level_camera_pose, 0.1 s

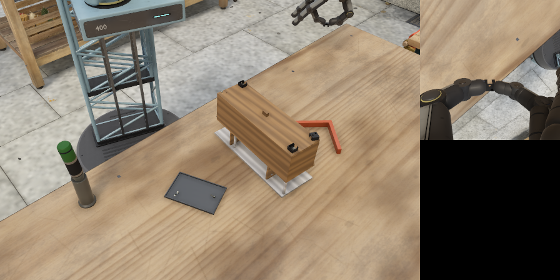R 423 712 1317, -7 100 -1, -99 -7 11, 11, tips 0 -19 158, 30 116 164, 0 16 160, -30 117 163. Base. Camera 1638, 0 71 71, 100 0 0
R606678579493600499401493511011t500500500i500500500m500500500r500500500 B500500500

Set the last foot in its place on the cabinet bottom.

R599674571489598485401491513008t500501499i500499501m500498499
